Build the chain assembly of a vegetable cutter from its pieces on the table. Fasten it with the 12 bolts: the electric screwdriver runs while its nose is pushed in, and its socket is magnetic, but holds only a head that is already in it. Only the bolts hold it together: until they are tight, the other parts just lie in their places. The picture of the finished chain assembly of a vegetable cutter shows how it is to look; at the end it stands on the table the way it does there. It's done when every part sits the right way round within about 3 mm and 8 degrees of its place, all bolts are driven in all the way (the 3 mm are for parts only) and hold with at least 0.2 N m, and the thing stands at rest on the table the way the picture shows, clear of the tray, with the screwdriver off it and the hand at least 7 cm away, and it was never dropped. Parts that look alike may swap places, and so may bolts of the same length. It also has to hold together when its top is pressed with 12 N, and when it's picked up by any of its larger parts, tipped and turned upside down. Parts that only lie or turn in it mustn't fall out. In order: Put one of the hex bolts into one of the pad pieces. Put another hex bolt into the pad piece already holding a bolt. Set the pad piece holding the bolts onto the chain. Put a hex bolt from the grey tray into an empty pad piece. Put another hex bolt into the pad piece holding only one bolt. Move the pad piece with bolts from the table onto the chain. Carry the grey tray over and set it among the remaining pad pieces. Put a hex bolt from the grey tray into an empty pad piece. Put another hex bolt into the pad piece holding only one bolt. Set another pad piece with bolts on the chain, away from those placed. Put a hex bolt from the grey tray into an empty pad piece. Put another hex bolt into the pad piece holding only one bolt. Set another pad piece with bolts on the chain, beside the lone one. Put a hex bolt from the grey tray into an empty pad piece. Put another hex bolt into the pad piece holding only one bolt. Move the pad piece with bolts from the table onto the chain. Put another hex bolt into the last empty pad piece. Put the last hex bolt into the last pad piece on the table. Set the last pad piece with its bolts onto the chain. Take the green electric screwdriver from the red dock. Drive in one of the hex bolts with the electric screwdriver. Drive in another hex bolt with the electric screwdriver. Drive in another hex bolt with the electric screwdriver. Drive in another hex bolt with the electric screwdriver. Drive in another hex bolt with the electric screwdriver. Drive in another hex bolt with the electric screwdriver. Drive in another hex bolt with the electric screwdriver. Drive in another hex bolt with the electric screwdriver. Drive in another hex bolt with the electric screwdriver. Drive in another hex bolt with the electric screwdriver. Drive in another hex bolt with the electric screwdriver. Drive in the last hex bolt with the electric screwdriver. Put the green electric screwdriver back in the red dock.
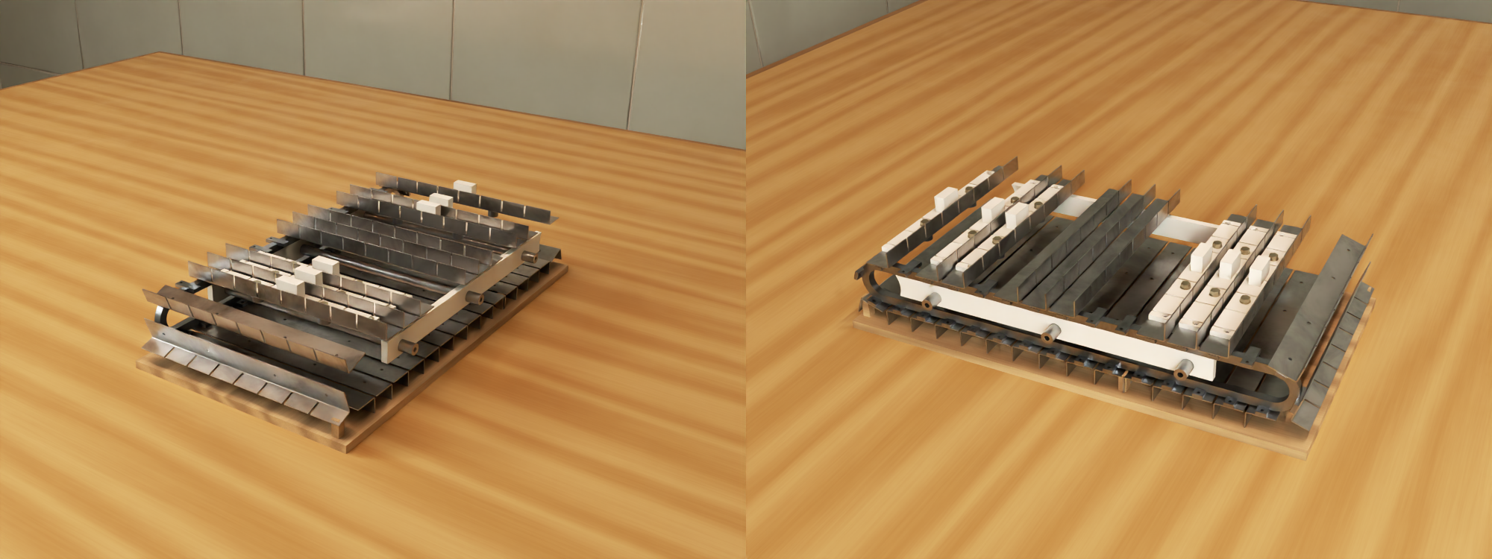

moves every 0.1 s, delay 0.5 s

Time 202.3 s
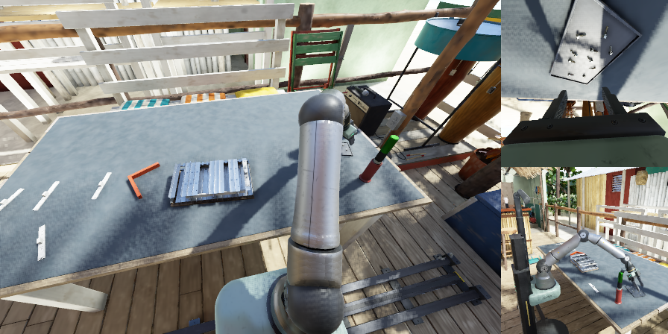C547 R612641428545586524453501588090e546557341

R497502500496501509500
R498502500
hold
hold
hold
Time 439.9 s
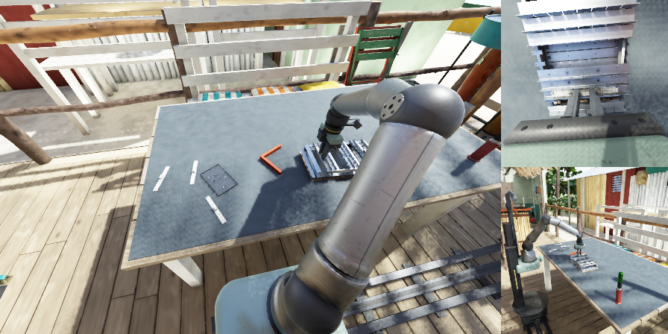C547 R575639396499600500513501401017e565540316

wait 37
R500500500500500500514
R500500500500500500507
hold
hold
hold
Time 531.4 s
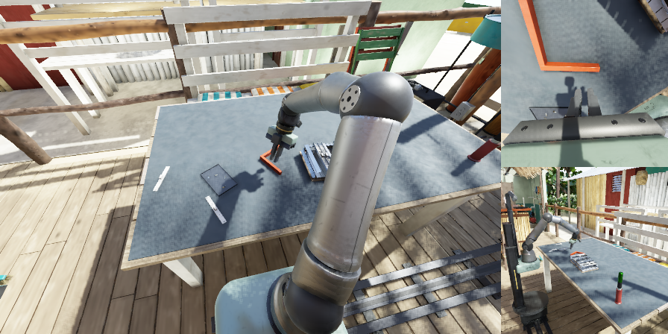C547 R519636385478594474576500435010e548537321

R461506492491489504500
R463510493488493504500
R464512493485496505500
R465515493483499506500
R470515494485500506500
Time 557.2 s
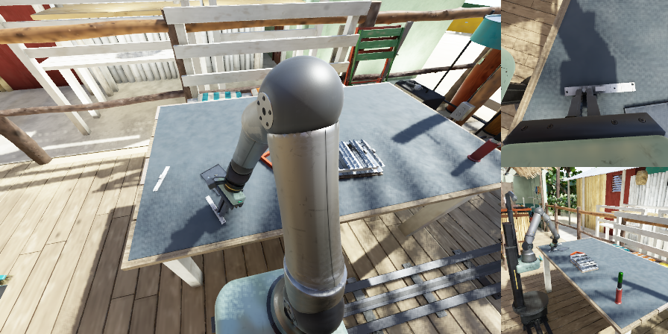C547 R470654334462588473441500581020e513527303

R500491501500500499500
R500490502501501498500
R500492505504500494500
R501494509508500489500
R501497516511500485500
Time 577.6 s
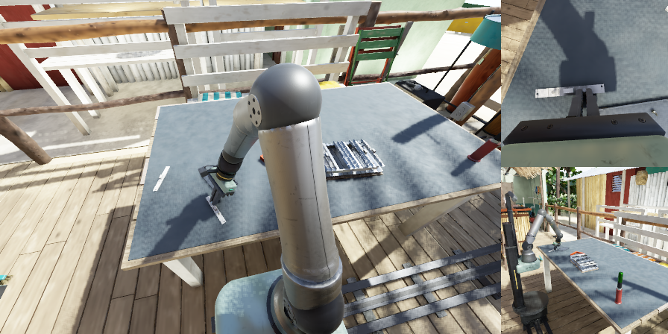C547 R462654346462588473442500581006e509531311

hold
hold
hold
hold
hold
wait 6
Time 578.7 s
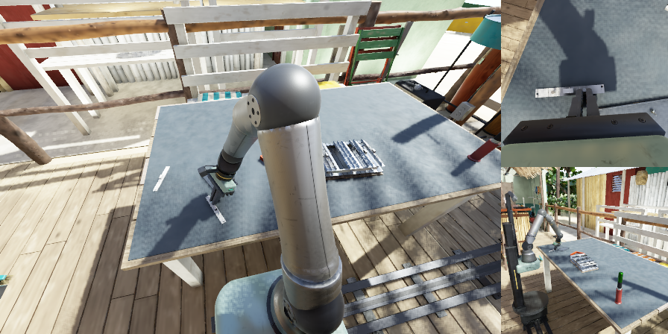C547 R462654346462589473442500581006e509531311

hold
hold
hold
hold
R499501499
R500500499
R500500500
R500500502
R499500502
hold
R500500500
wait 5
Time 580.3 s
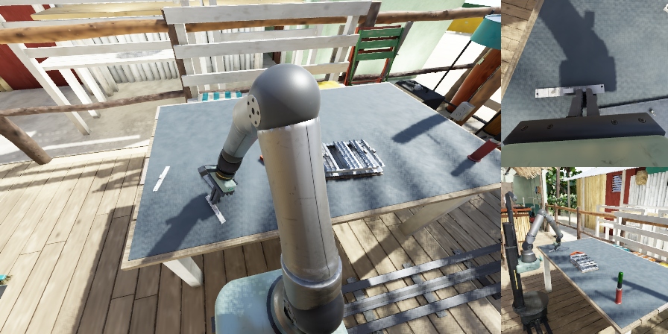C547 R461654346462588473442500581006e509531311

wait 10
R500500500500500500504
hold
hold
R500497500
R500493499
R500489499500500499500
R500488499501500498513
R501489497504500495500
R503491494507500490500
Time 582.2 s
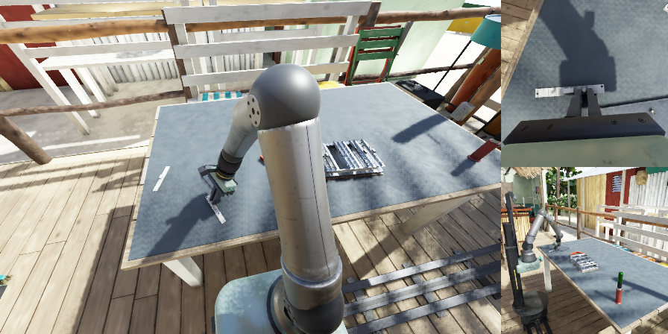C547 R461654346462588473442500581010e509531311

R504494491510500485500
R504496489513501482500
R504498489513501483500
R503500491511500486500
R502501495507500489500
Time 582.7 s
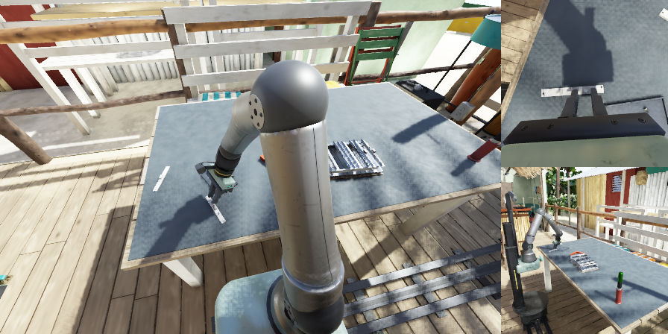C547 R462648345468592477442500581023e509527303

R501500497505500493500
hold
R500500499
hold
hold
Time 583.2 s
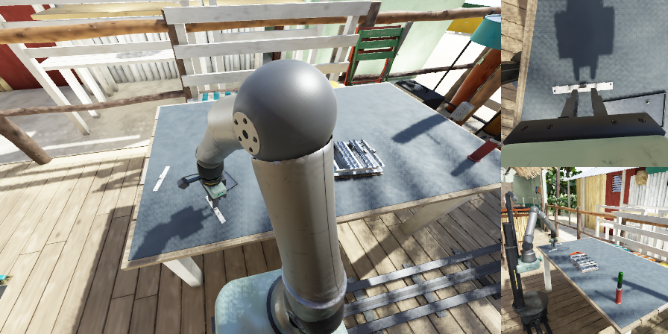C547 R464647340493600496442500582023e506524291

hold
hold
hold
hold
hold
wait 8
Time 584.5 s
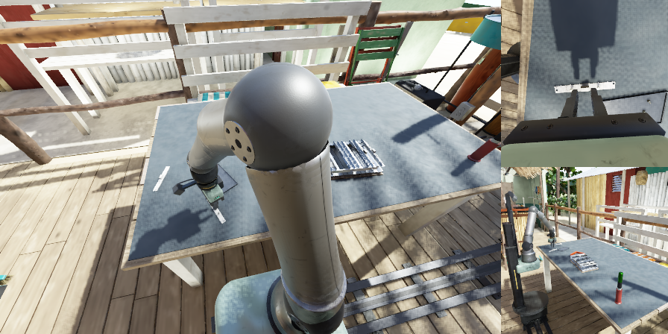C547 R464647339500600500442500582023e504524289

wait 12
R500501500
R500505500
R500508500
R500510501
R500509501
R500508500
R501505499
R501502500
hold
R500500500500500499494
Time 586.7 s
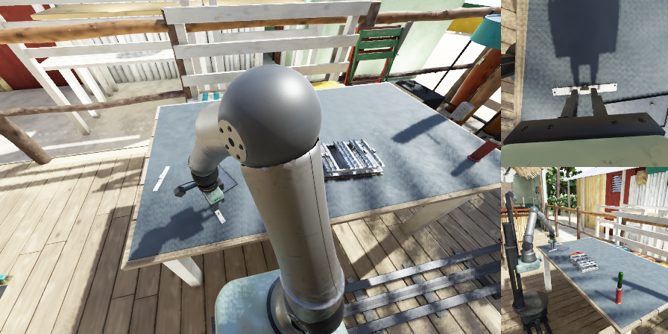C547 R464650340500600500442500582023e502525291

hold
R500500500500500500494
hold
hold
R500500500500500500494
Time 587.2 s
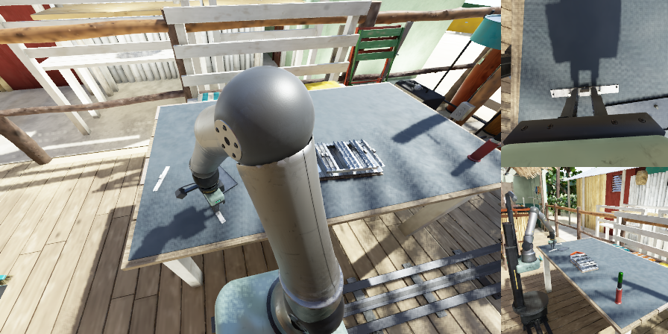C547 R464652339500600500442500582023e501525292

hold
hold
hold
hold
hold
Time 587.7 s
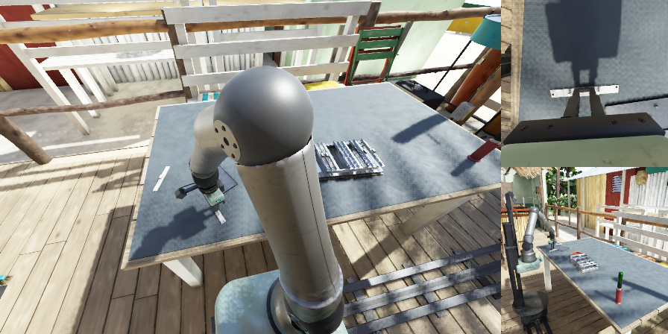C547 R464652339500600500442500582017e501525292

hold
hold
R500499500
R500496500
R500491500
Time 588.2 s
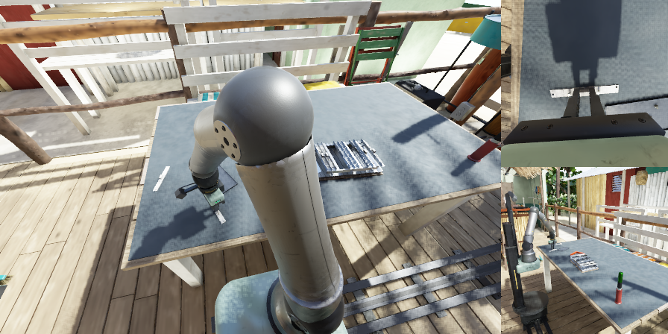C547 R464652339500600500442500582017e501525292

R502485500500499500500
R505480501500497500500
R512477505500492500500
R520477510500487500500
R526480513500483500500
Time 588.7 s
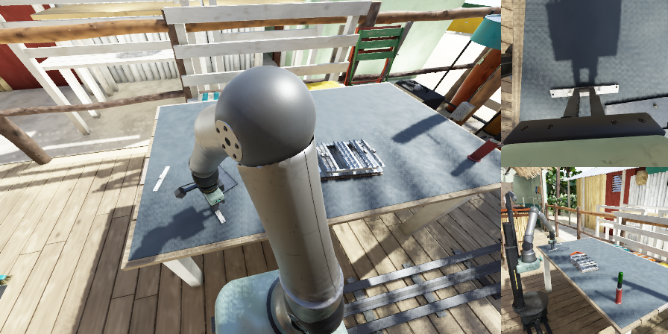C547 R464651339500600500442500582017e502525292

R530483515500481500500
R533487516500480499500
R534490516500479499500
R534492517500479500500
R534493517500479500500
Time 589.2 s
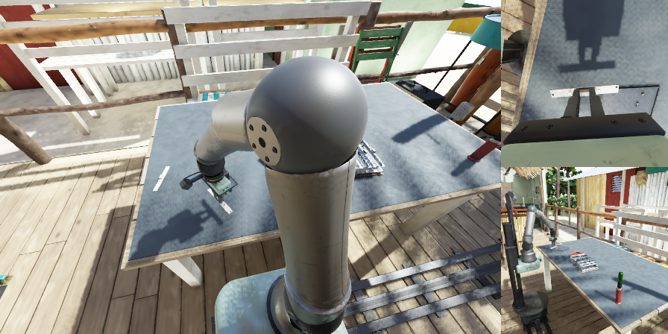C547 R471639342500600500431500572017e510522287

R533494517500479499500
R532494516500479499500
R532495516500479500500
R531496516500479500500
R532497516500479500500
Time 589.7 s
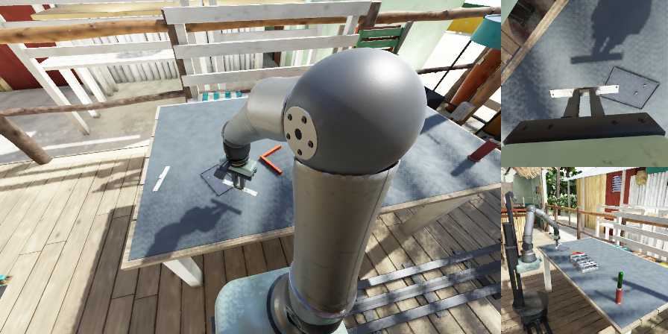C547 R490633352499600500408499540017e518520285

R534498516500479499500
R534497517500479499500
R534496516500479500500
R534496515500479500500
R533497515500478500500
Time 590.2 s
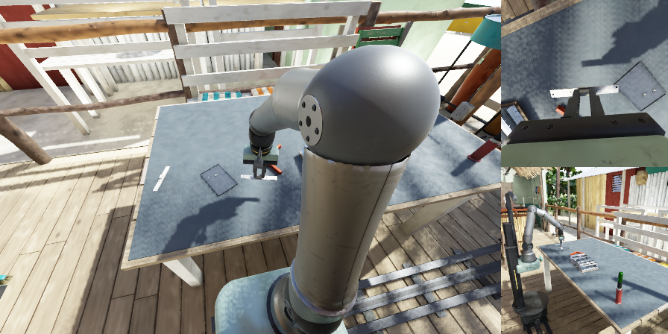C547 R507630361499600500400499500017e521520287

R533498516500478500500
R534499516501479500500
R535499515501479499500
R535500515500479499500
R534500516500479500500
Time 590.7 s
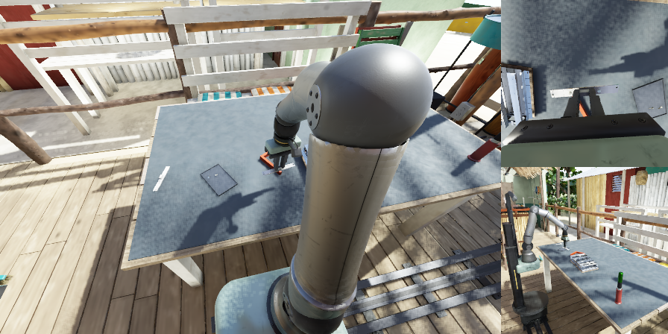C547 R526628370500600500408500460017e525521292

R533499517500479500500
R533499517500478500500
R534499517500478500500
R535500517501479500500
R535502516501479500500
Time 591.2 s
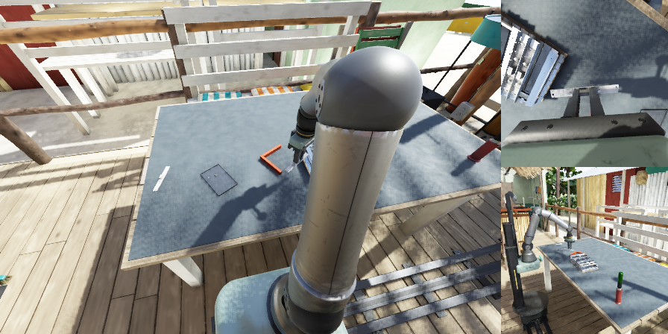C547 R545628378500600500432500427017e529524300

R534503516500479499500
R533503516500479499500
R531504515501480500500
R529505514501482500500
R523505511500485500500
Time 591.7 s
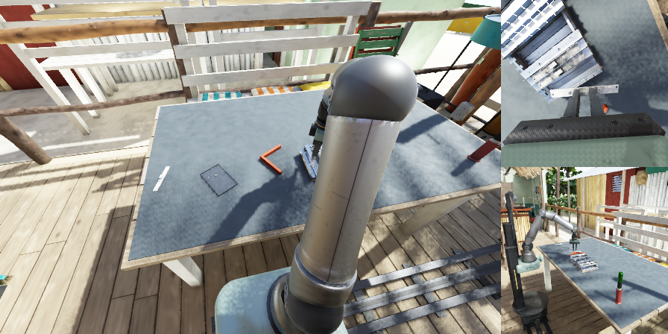C547 R566628389499600501471500404017e539530312

R517506508500489500500
R510507504501494500500
R503507502
hold
hold
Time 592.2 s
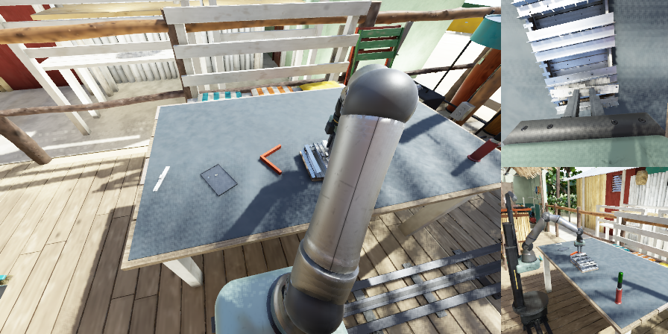C547 R581630396499600501504501400017e547535319

hold
hold
hold
hold
hold
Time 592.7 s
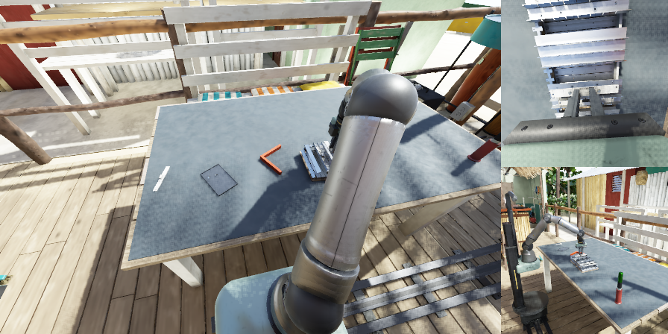C547 R585633398499600501512501401017e551538322

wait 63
R501502500499500500500e497501503
R501504500
R499505500
R499504499
R500504500
R500504501
R500504501
R500504500
R500505500
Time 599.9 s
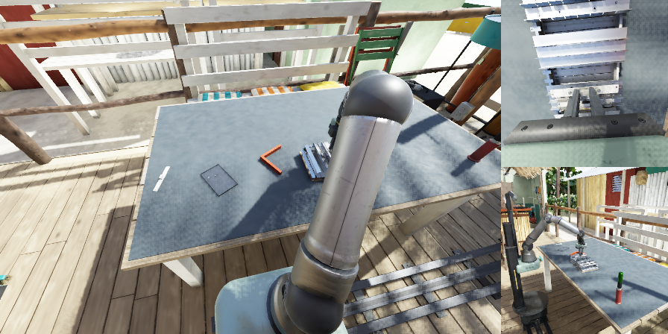C547 R585634397499600500512500401017e550539323

R500505500
R500504500
R500504499
R500503499
R500502500
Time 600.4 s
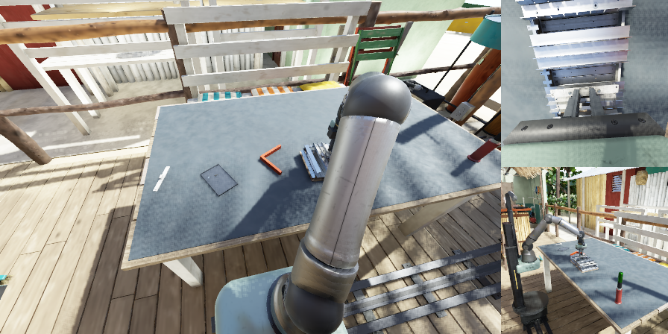C547 R585637398499600500512500401017e550540324

R500503500
R500503500
hold
R500503500
hold
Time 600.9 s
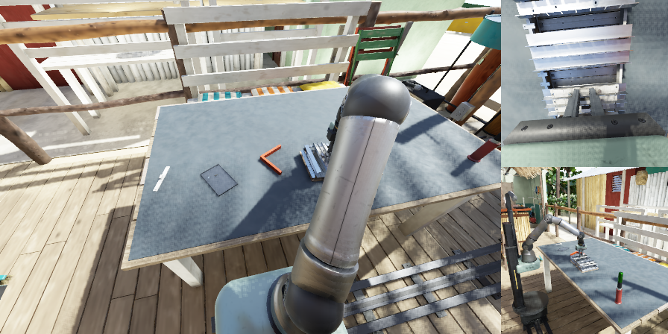C547 R585639397499600500512500401017e550540324

hold
hold
hold
hold
hold
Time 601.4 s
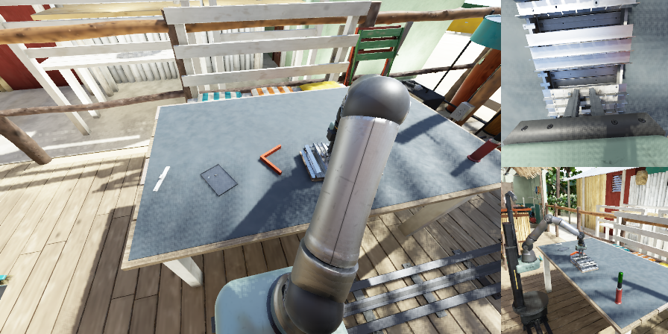C547 R585639398499600500512500401017e551540324

hold
hold
hold
hold
hold
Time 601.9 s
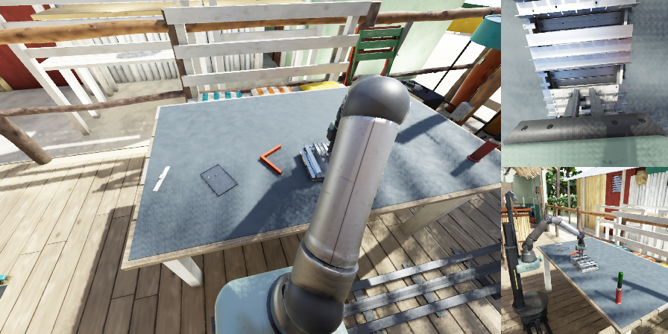C547 R585639398499600500512500401017e551540324

hold
hold
hold
hold
hold
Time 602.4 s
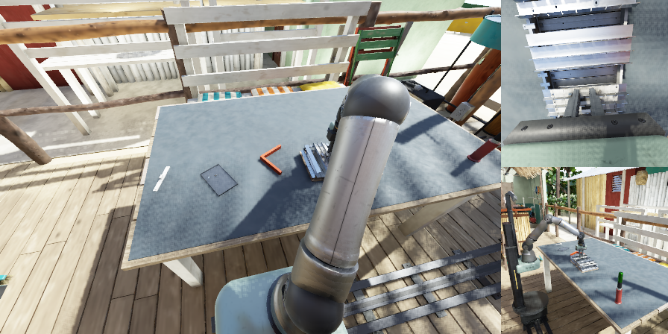C547 R585639398499600500512500401017e551540324

hold
hold
hold
hold
hold
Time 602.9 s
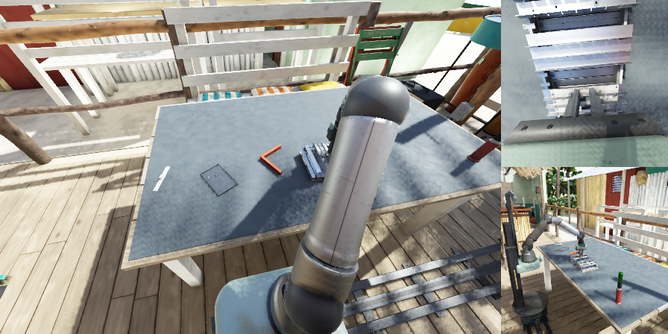C547 R585639398499600500512500401017e551540324

hold
hold
hold
hold
hold
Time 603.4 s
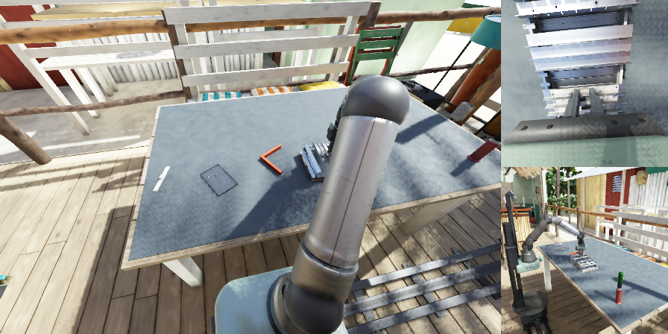C547 R585639398499600500512500401017e551540324

hold
hold
hold
hold
hold
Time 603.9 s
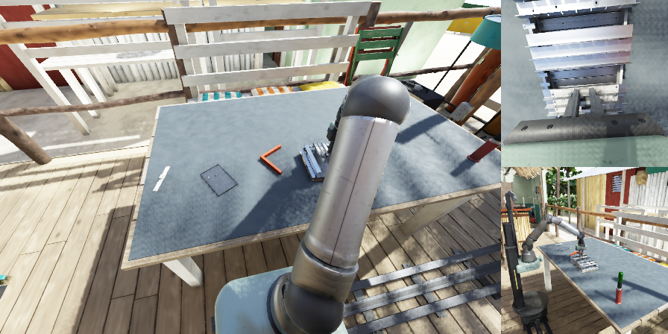C547 R585639398499600500512500401017e551540324

hold
hold
hold
hold
hold
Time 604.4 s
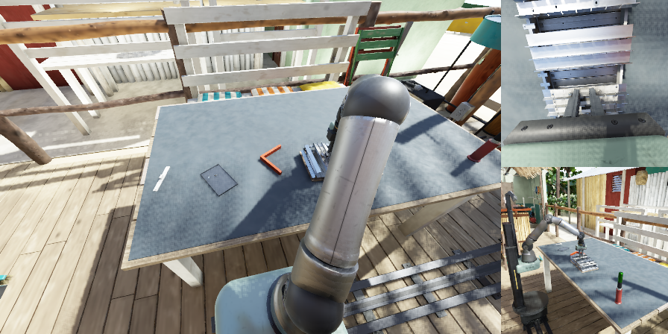C547 R585639398499600500512500401017e551540324

hold
hold
hold
hold
hold
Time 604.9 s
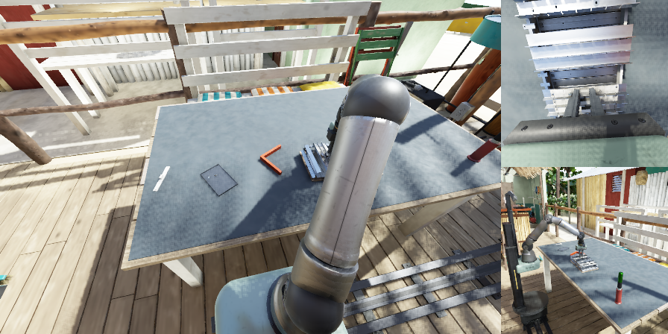C547 R585639398499600500512500401017e551540324

hold
hold
hold
hold
hold
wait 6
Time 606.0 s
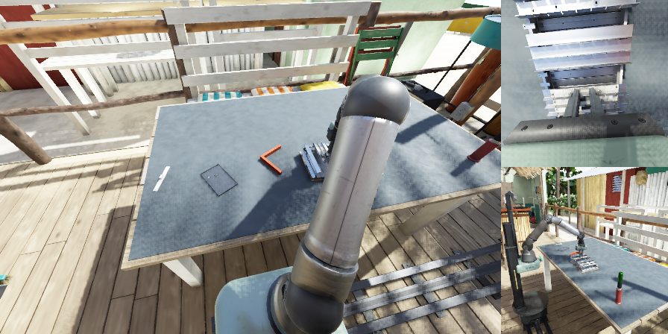C547 R585639398499600500512500401017e551541324

hold
hold
hold
hold
hold
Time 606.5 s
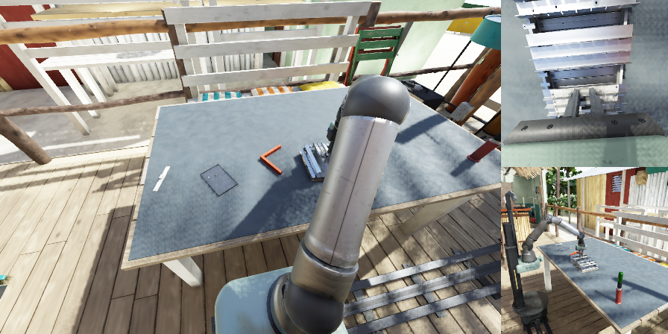C547 R585639398499600500512500401017e551541324

hold
hold
hold
hold
hold
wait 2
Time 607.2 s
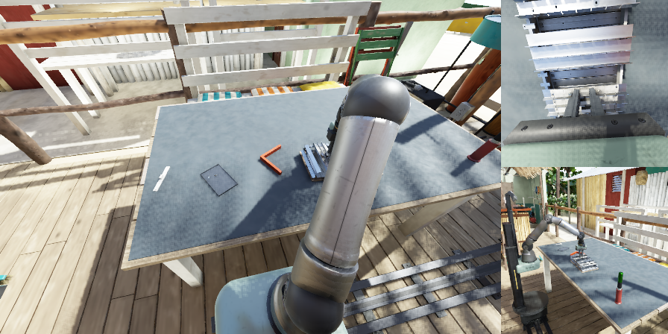C547 R585639398499600500512500401017e551541324

hold
hold
hold
hold
hold
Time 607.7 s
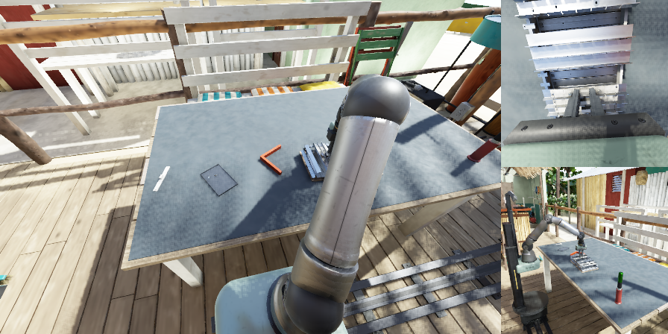C547 R585639398499600500512500401017e551541324

hold
hold
hold
hold
hold
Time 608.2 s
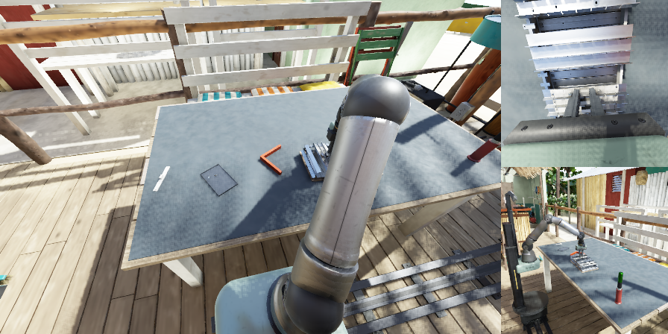C547 R585639398499600500512500401017e551541324

hold
hold
hold
hold
hold
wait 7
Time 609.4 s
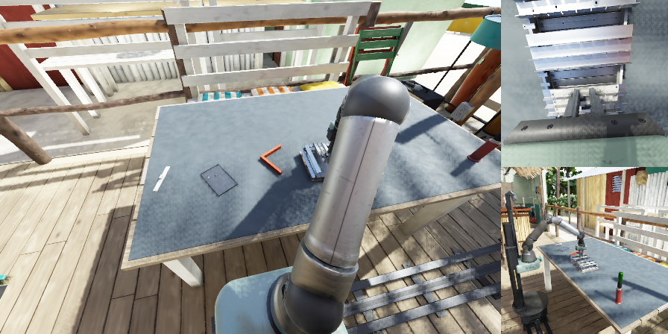C547 R585639398499600500512500401017e551541324

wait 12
R499503500500500500515
R499503500500500500507
hold
hold
R500503500
R500499500
R500495500
